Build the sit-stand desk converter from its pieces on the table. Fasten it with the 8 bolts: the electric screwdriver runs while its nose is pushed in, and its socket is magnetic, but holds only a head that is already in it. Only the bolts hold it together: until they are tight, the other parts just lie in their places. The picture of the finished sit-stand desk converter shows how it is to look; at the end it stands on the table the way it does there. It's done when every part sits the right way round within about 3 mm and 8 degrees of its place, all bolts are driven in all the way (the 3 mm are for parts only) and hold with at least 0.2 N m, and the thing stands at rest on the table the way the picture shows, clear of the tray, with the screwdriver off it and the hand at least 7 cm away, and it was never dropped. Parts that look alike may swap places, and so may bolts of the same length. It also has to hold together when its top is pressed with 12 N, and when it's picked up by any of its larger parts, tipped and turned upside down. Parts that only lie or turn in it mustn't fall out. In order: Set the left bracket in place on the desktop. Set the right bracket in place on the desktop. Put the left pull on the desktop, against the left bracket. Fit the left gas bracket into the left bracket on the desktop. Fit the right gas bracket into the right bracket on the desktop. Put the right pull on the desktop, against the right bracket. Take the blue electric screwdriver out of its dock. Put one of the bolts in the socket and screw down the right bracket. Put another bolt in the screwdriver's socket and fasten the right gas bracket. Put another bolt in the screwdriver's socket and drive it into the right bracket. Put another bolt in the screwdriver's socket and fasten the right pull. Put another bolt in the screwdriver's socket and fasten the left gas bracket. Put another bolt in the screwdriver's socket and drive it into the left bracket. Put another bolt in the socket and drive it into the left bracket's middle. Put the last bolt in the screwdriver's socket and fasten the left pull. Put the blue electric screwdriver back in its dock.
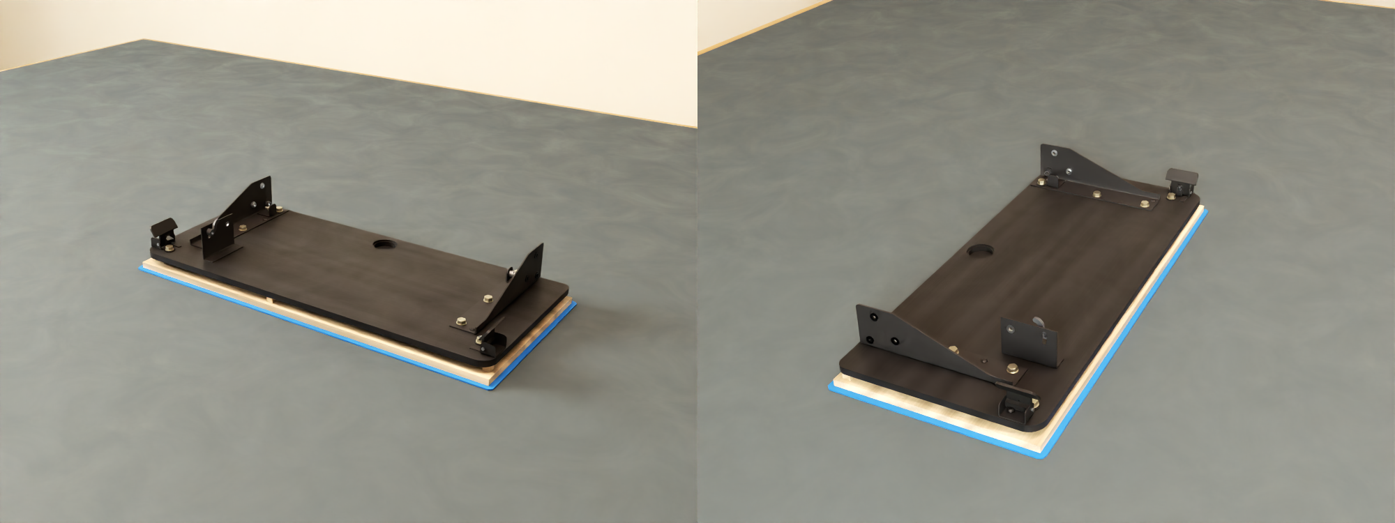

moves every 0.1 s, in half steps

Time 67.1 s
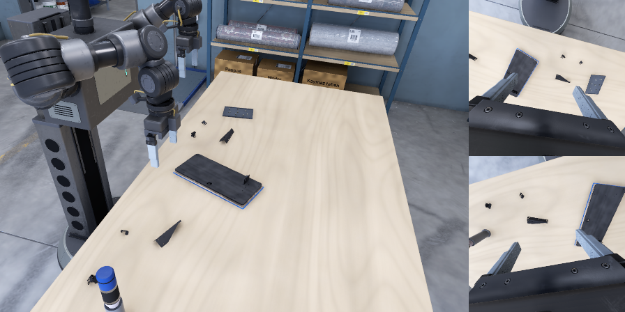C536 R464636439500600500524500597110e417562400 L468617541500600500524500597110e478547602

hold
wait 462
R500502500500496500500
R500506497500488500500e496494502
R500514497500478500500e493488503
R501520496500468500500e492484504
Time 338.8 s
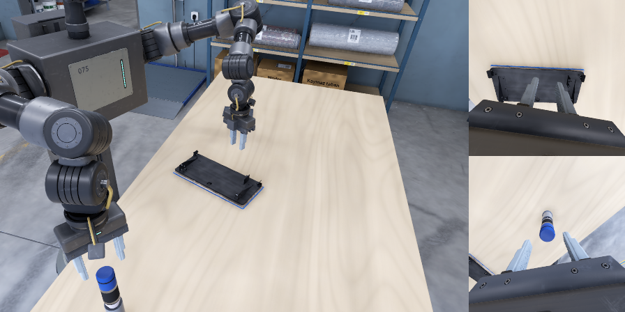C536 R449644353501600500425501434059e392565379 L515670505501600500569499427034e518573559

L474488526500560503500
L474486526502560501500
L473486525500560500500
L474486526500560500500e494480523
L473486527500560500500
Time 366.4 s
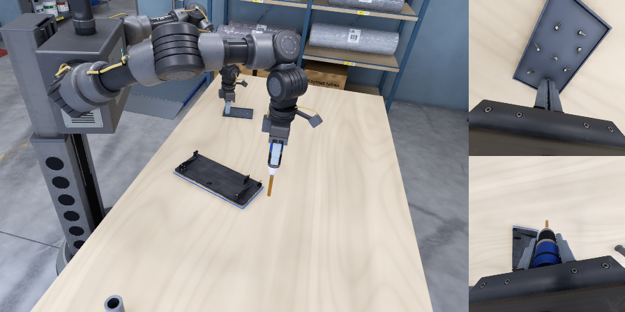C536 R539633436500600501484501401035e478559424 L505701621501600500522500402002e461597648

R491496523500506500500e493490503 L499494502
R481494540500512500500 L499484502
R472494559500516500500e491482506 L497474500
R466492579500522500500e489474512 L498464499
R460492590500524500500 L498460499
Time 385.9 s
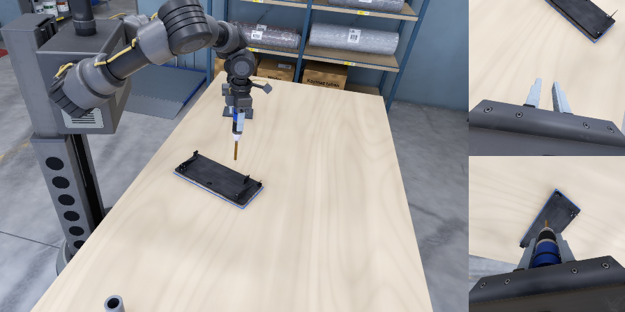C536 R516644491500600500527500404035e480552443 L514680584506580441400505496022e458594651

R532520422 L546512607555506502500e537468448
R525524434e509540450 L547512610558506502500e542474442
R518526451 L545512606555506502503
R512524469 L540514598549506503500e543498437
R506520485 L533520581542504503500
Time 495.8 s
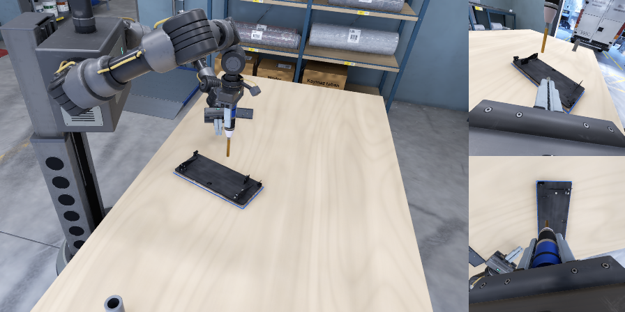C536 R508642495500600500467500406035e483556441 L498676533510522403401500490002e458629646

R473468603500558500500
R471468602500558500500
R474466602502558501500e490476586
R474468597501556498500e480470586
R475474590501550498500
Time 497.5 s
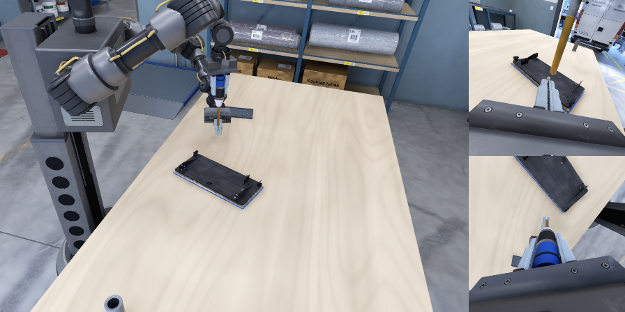C536 R497634535500600500410500457035e480551476 L497676533510522403401500490002e458629646

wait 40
R500498500
R500502497
R502506494
R503510492
R503510492
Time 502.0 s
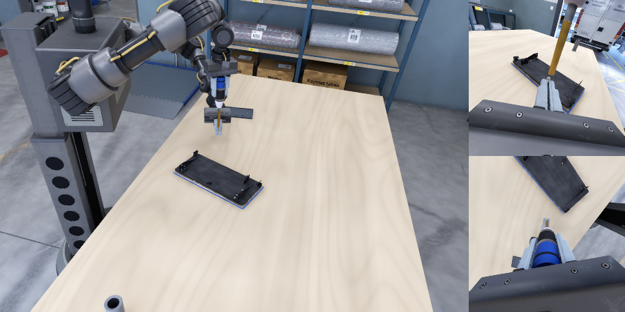C536 R497636534500600500410500457035e481552475 L497676533510522403401500490002e458629646

R502508494
R501506496e501500496
R500506497
R498504499
R497502500
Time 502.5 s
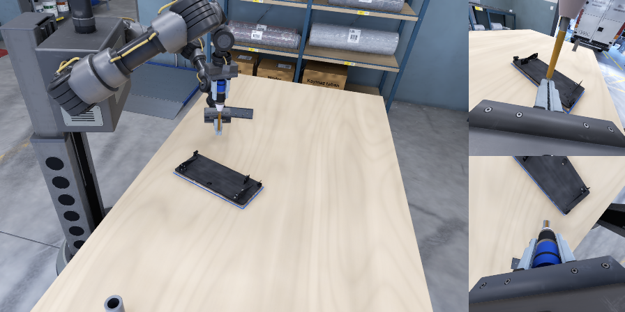C536 R497638533500600500410500457035e481553474 L497676533510522403401500490002e458629646

R500500500
hold
hold
R499498502
hold
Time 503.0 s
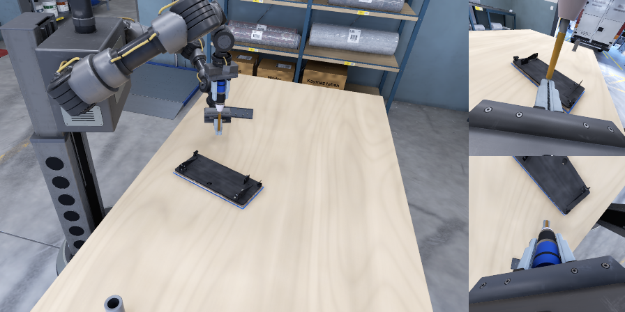C536 R498638533500600500410500457035e481554474 L497676533510522403401500490002e458629646

R497500500
hold
R500500497
hold
hold
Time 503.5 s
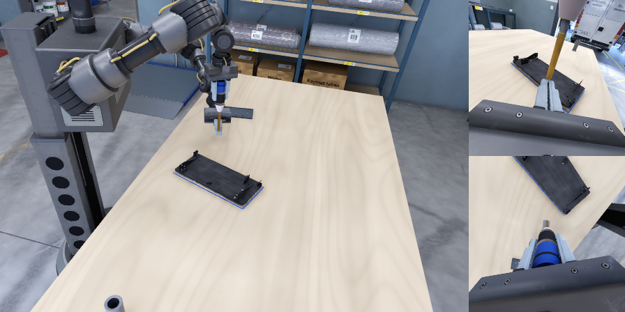C536 R497639533500600500410500457035e482554474 L497677533510522403401500490002e458629646

R500500500501482498500
R499500502501448498500
R499498502500422500500e488482506
R500498500500414500500
R500498500500412500500
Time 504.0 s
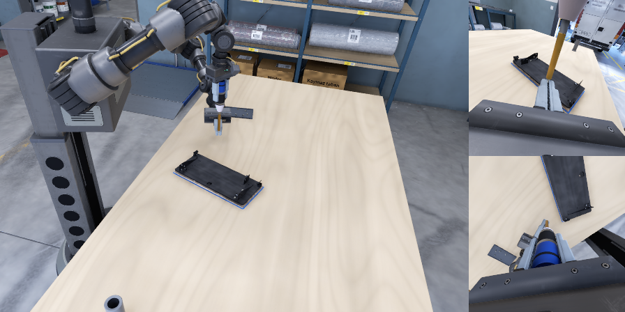C536 R498639533500600500439500421035e480551475 L497676533510522403401500490002e458629646

R500500500501412498500
R500498500501412498500e485480507
R500498500501412498500
R499498502501424498500
R499500502501442498500
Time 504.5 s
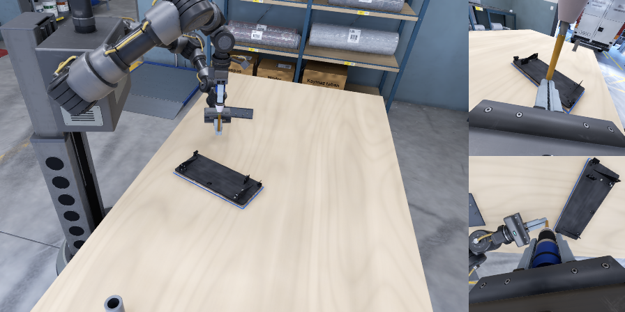C536 R497639533500600500510500401035e477547476 L497676533510522403401500490001e458629646

R500500500500464500500
R500500500500484500500
hold
R500498500501500498500
hold
hold
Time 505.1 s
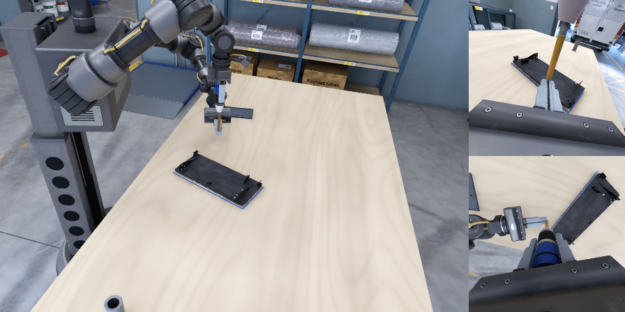C536 R497639533500600500527500404035e476546477 L498676533510522403401500490002e458629646

hold
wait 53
L498500499500500500514
L498500499500500500512
hold
hold
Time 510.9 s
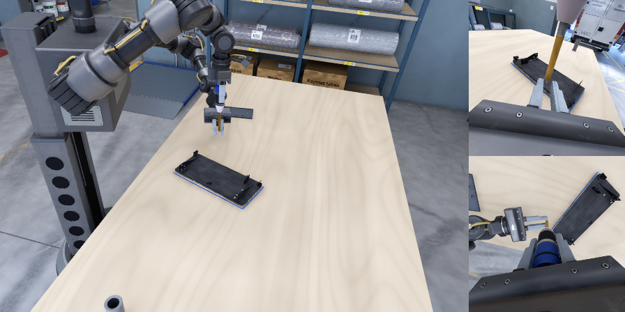C536 R498639533501600500527500404035e476546476 L497676533510522403401500490015e458629646

R498498499
hold
R498496499 L499498502
R498492499 L498498506
R501490498 L498496513
R503486495 L498494523
R509486484 L499492532500500503500e490480520
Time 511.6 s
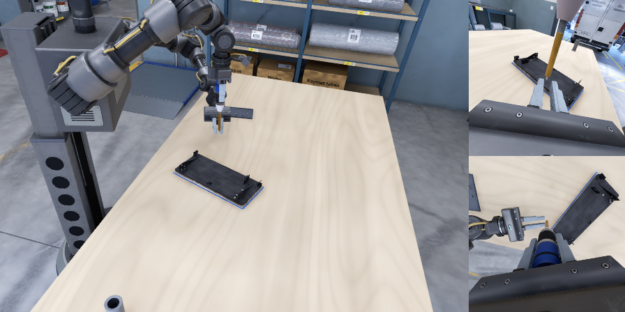C536 R498638532500600500527500404035e476546476 L497676535510522403401500490014e457628648

R518488468 L501492543503498510500
R528496451 L505494548506494519504
R538506434e508498454 L510498554511490533500
R544514421 L516502556516484546500
R551518411 L522506558522478562500
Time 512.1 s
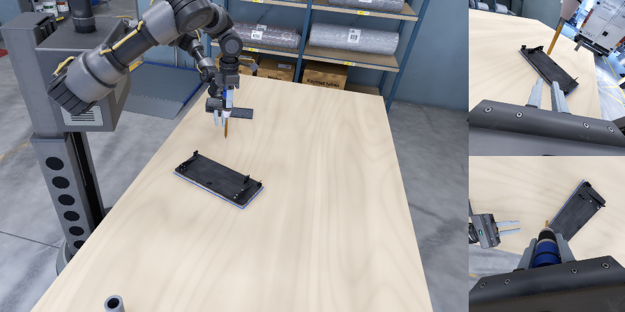C536 R506638519500600500527500404035e477545466 L499675548511531406404479482018e453620655

R554520408 L527510559525470572500
R555522409 L530510561526464573500
R554522411e518530444 L530512561526460573500
R553522412e523544440 L529510563527456571500
R549524417 L529510563527452569505
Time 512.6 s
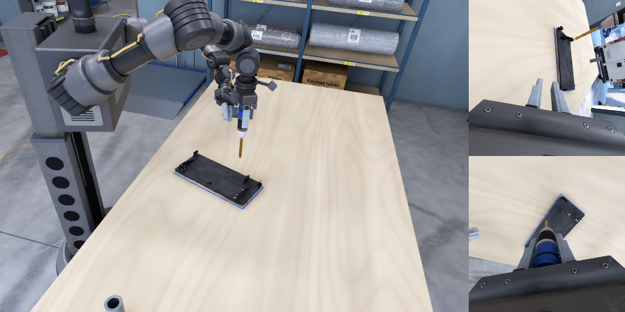C536 R520644496500600500527500404035e482552450 L506678564510558419445435447018e453610657

R541526429e517540456 L530508561527448566500
R531526446 L528510560527444561503
R520526462e514532478 L529510563528442560500
R511522478 L529510565529438555500e526462474
R504516491 L529508565530434551500
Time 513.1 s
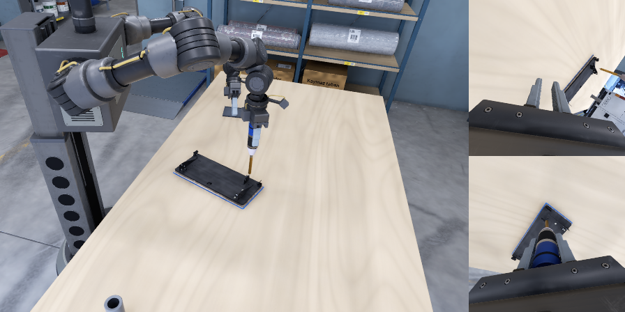C536 R528652483500600500527500404035e486561441 L514680580508580440516440422021e457601653

R501508498500500500500 L529506565531432547500
L528508564530430544500
L529506565529426538503
L529506565533424533500
L531506564533422529504
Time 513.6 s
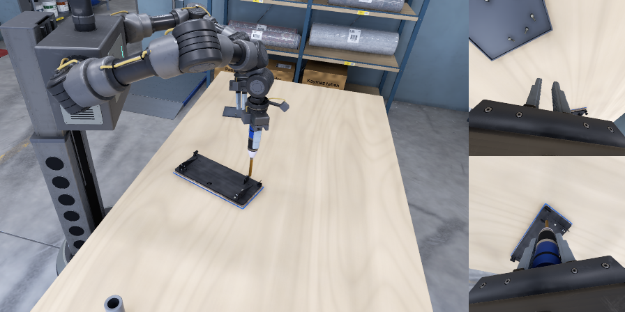C536 R528653483500600500527500404035e486561441 L521682597505594467579476443024e464596645

L531506564532422523500
L529508563530424519500
L525512557528430515500
L522518548525442510500
L516526536521456505500
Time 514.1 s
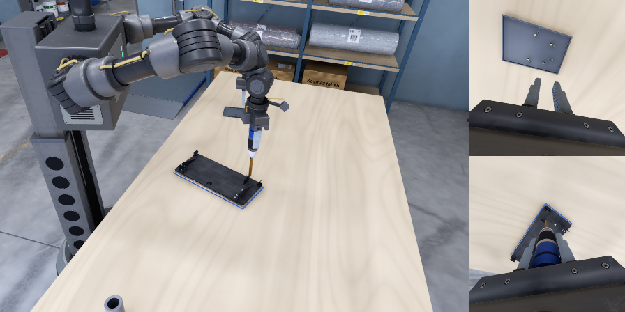C536 R528653483500600500527500404035e486561441 L528684611501600492600498496025e472597633

L510534527515470503500
L504542515507484500500
L503542507503494500500e505520489
L502538501
L500530500
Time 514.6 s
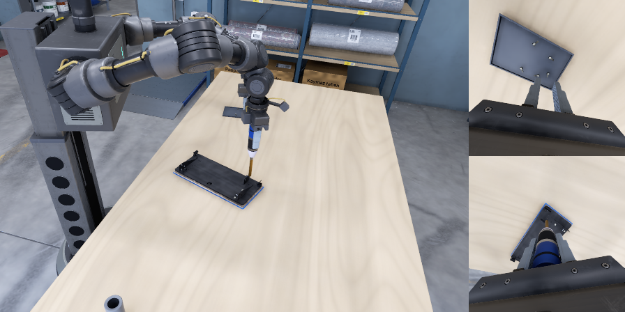C536 R528653483500600500527500404035e486562441 L530694616500600500599500515025e474602628

L498520499
L498512499
hold
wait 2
L500500500
hold
